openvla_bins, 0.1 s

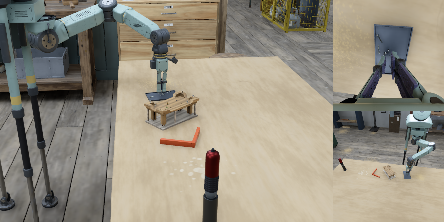R -29 -112 2008, 0 91 41, 29 39 -87, 13. Base. Camera 760, 0 -91 -41

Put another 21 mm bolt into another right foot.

133 131 131 128 126 127 27 128 128 128
